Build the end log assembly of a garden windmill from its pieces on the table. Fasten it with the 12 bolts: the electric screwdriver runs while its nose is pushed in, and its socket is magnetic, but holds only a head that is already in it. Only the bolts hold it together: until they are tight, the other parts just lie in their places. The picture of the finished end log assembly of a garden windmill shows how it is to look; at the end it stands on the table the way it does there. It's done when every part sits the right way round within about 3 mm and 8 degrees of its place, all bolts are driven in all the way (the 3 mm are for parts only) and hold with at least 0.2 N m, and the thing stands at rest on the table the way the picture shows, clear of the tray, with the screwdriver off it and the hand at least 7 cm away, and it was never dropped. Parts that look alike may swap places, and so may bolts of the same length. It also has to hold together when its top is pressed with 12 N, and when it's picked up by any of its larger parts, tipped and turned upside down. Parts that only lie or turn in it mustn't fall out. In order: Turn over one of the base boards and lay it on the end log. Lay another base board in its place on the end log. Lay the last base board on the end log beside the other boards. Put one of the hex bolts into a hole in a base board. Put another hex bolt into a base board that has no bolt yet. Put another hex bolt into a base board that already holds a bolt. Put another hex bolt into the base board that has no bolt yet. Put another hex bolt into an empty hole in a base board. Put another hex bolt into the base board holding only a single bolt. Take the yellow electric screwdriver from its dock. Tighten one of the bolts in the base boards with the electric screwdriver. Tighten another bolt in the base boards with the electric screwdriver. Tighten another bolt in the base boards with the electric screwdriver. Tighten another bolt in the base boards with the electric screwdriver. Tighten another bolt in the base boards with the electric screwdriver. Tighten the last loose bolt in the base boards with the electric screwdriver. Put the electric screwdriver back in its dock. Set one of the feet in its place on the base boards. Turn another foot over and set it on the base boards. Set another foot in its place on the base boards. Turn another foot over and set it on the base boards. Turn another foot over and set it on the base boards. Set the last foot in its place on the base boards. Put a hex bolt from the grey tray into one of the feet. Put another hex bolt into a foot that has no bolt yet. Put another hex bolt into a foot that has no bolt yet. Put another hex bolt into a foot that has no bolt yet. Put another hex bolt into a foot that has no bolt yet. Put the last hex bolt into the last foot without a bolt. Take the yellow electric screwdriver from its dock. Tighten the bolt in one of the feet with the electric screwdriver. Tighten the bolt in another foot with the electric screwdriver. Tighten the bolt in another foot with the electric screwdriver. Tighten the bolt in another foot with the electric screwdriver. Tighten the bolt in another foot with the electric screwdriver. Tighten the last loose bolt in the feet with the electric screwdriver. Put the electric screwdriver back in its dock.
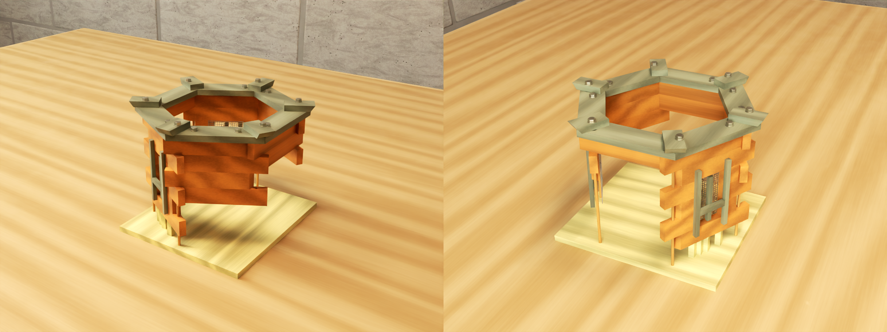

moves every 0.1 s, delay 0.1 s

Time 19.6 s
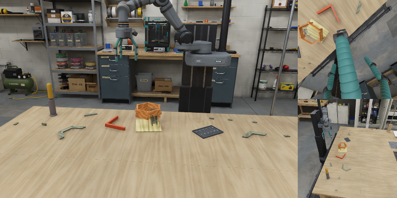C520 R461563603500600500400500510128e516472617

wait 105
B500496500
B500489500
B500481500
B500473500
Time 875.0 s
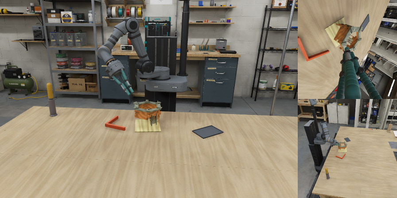C520 R472604565553576462582467547014e472510615

R490501507512500517500
R490501507512500517500
R490501507512500517500
R490501507512499516500
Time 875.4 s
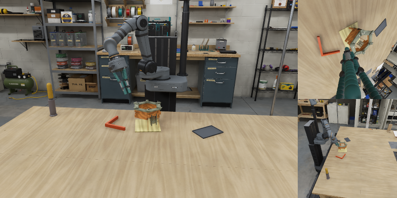C520 R467604569531592477589481542014e486507615

R491501507511499515500
R491501506510500514500
R493500505508500512500
R495500503506500509500
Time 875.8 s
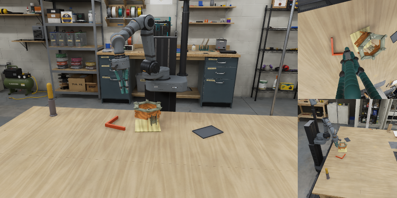C520 R463605572509599493591494540014e495507613

R497500502505500506500
R498500501
hold
hold
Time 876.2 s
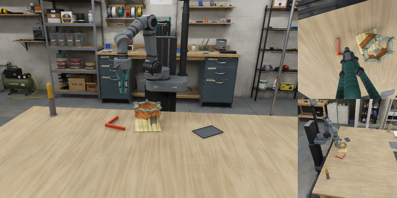C520 R461604572500600500592500540014e498506611

hold
hold
B500496500
B500487500
B500474500
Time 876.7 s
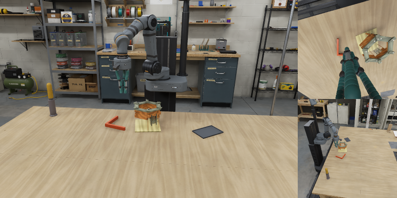C520 R461604573500600500592500540014e498506611

B500461500
B500450499
B500443499
B500439500
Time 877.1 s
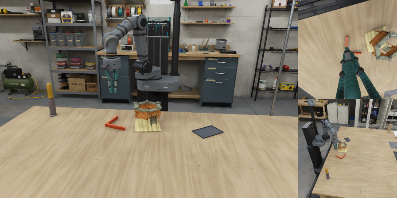C520 R442604574500600500592500540014e483506613

B501438500
B501440500
B500445499
B500453499
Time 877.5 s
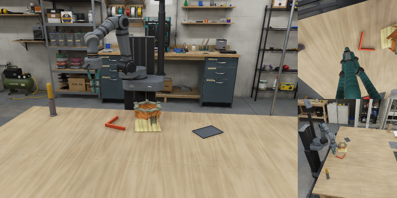C520 R415605577500600500592500540014e456506615

B500463500
B500475500
R502500500 B500488500
hold
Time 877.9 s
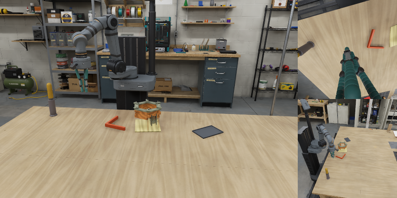C520 R400605578501600500592500540014e438506617

hold
hold
hold
hold
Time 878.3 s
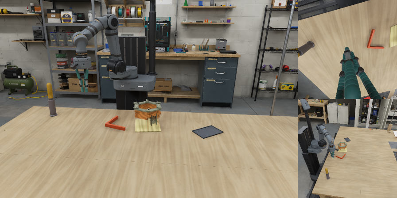C520 R401605578500600500592500540014e438506617

hold
hold
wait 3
R500499500500500500540
R498492500500500500540
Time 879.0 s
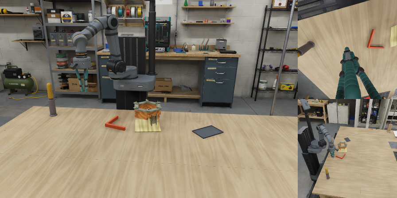C520 R401605578500600500592500540014e438506617

R493483501500499500540
R481480503500498500537
R468481505500497500500
R458483507500495500500
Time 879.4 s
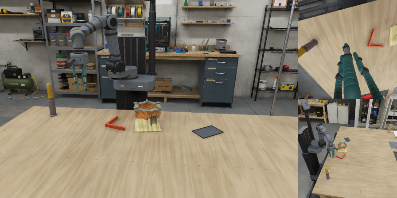C520 R395598579500600500591500542046e437506618

R454484509500494500500
R453484510500494500500
R454485510500495500500
R453489510500495500500
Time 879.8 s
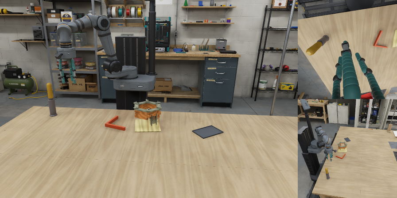C520 R376590583500600500587500549060e425508618

R453493509500495500500
R453496508500495500500
R454498508500495501500
R460500507500495501500
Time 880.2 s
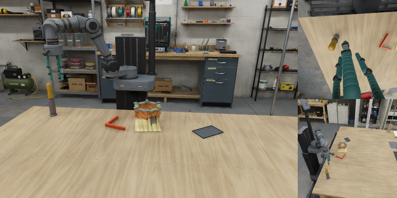C520 R356587587501600500583499556060e408512617

R467501505499496501500
R477503503
R486505502
R493504501500499501500
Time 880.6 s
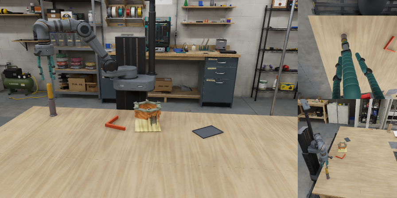C520 R343588590500600500580500560060e396517617

hold
R500500500500500500500
hold
hold
hold
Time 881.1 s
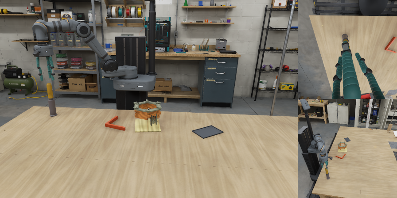C520 R342589590500600500580500560060e395518617

hold
R500506500
R499515501
R498524501
R498530501
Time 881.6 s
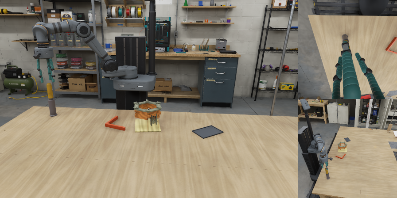C520 R342593590500600500580500560060e395518616

R499533500
R501533500
R501528500
R500522500
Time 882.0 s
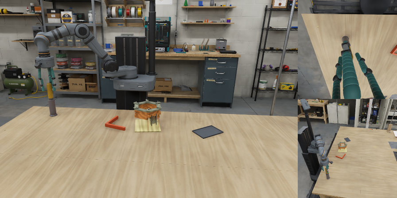C520 R342607590501600500580499560060e393520615

R500517500
R500513501500500501488
R500508500
R500504500500500500482
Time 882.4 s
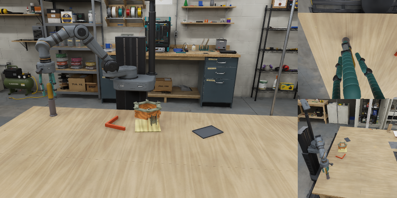C520 R342614590500600500580500560057e392521614

R500502500
R500502500
hold
hold
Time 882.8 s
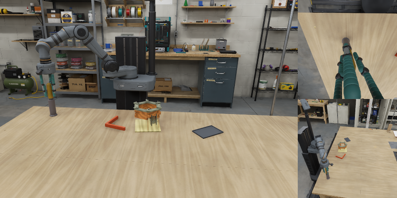C520 R342615590500600500580500560042e392521613

R500500500500500500478
hold
hold
R500500500
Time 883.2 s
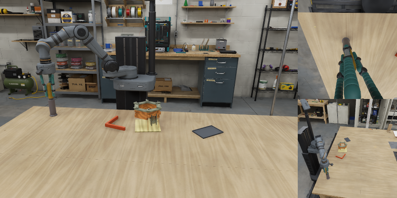C520 R342615590500600500580500560032e392521613

hold
hold
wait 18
R500499500
R500491500
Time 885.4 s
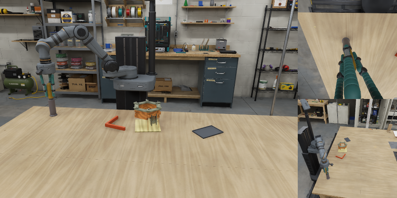C520 R342615590500600500580500560032e392521613

R500479500
R500466501
R500458501
R499453501
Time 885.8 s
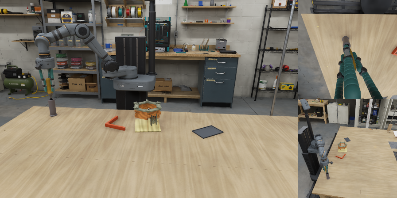C520 R342605590500600500580500560032e394519615

R499450500
R499449500
R501451500
R513465496500496500500
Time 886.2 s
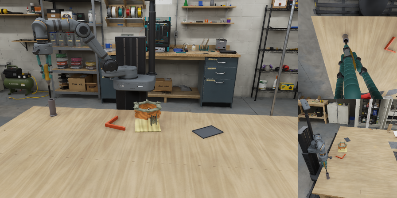C520 R342583591500600500580500560032e394518617

R528483489500491500500
R541493484500486499500
R546496483500483499500
R547499483500483500500e534486503
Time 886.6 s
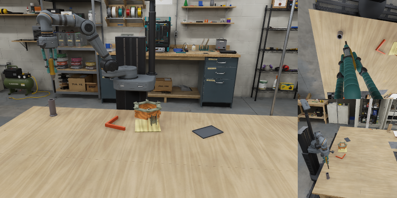C520 R355576585500600500570500572032e401514617

R548500483501483500500
R549499482500482499500
R550498482500482499500
R550498482500483499500
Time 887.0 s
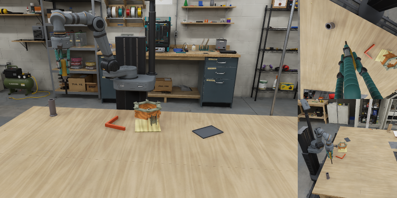C520 R375576577499600500548501588032e417509618

R549498482500483499500
R548499482500482499500
R548499482500482499500
R547499483500482499500
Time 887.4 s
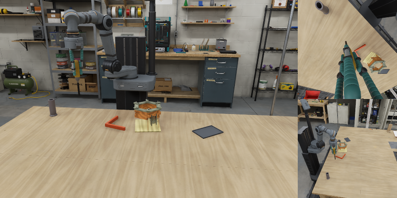C520 R394576570499600500526501597032e429507618

R547499483500483499500
R548499483500483500500
R549499483500482500500
R549499483500482499500
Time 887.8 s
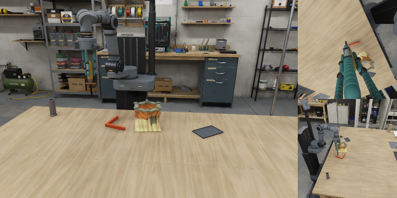C520 R418576561499600500496500600032e438507617

R548499483500483499500
R546500483500483499500
R546501483500482499500
R547499483500482500500
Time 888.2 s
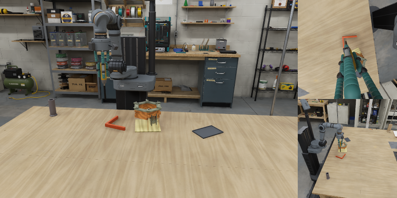C520 R438576554500600500470500595032e445507612

R547497484499483500500
R548498484499483499500
R547499483500483499500
R541500484500485499500
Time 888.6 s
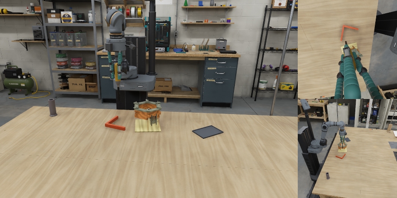C520 R459575546500600500446500584032e453508605

R534500487500488499500
R524501491499491499500
R516502494499494500500
R508501497
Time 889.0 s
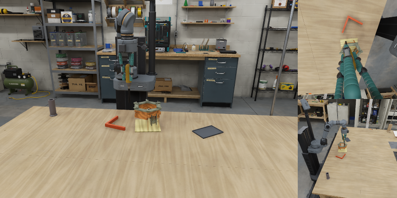C520 R473576541500600500432500574032e460510598

hold
R500499500
hold
hold
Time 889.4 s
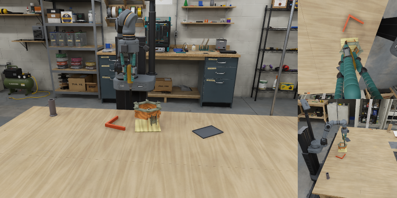C520 R474576540500600500431500573032e461510597

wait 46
R501500501
R504501501
R507502501
R510502501
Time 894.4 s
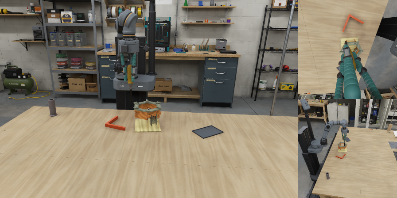C520 R475577540500600500432500573032e462510597

R511502501
R511502500500500501500
R511502500
R510502500
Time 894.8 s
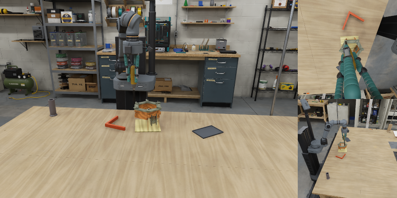C520 R479578540499600500432499573032e464510597

R507503501
R503504501500500501500
R500503500
R500501500
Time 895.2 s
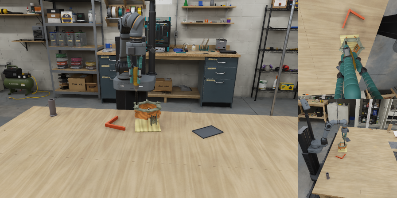C520 R482580540498600500432499573032e466510596

hold
hold
hold
R500500500
R499501500
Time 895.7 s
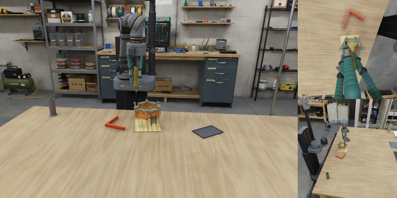C520 R482580540498600500432498573032e466510596

R499503501499500500500
hold
R500501500
hold
